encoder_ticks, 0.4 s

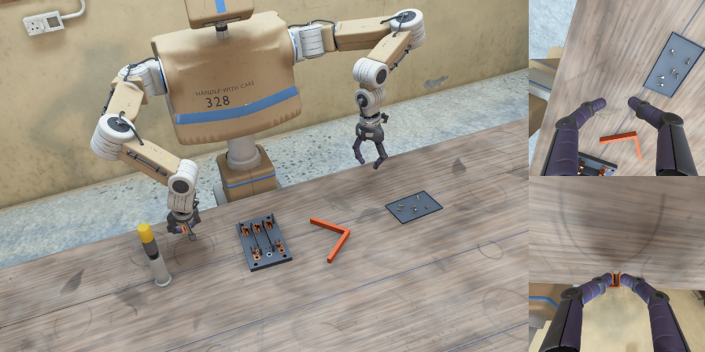R joints 94 21 -127 92 -70 26 -120, 275 -266 52, -48 -10 -87, 12 -99 5, 8, tips 0 -13 146, 0 12 147. L joints 110 56 -117 126 -74 1 8, 309 342 132, 0 0 -100, 87 50 0, 32, tips 0 24 146, 0 -24 147. Torso joints 493. Base. Camera 1373 -214 1025, -78 16 -61, 29 95 -12
3117,2287,604,3090,1246,2345,682,8,0,-13,146,0,12,147,3298,2681,712,3485,1203,2060,2141,32,0,24,146,0,-24,147,493,0,0,2048

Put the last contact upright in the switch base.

3089,2418,706,3166,1262,2285,1060,0,0,-8,144,0,5,144,3298,2681,712,3485,1203,2060,2141,32,0,24,146,0,-24,147,493,0,0,2048
